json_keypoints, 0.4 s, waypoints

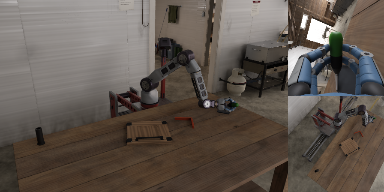R 850 447 72, 26 95 -16, 35 -25 -90, 24, tips 18 -20 146, 18 20 145, -18 21 145, -18 -20 145. Base. Camera 2023 -1037 881, -80 46 -38, 50 87 0
{"arm": {"points": [819.3, 332.4, 91.8, 842.5, 452.2, 92.2, 858.1, 441.2, 52.4], "thumb": [18.3, -19.7, 145.8], "index": [18.4, 20.4, 145.4], "middle": [-18.4, 20.6, 145.2], "ring": [-18.4, -19.6, 145.3]}, "base": [0.0, 0.0, 0.000]}

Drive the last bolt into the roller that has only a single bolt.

{"arm": {"points": [824.3, 328.0, 105.5, 850.0, 446.0, 99.3, 860.4, 438.7, 72.5], "thumb": [18.4, 9.4, 131.2], "index": [17.4, -20.5, 122.4], "middle": [-19.4, -19.4, 122.2], "ring": [-19.4, 20.4, 120.3]}, "base": [0.0, 0.1, 0.000]}
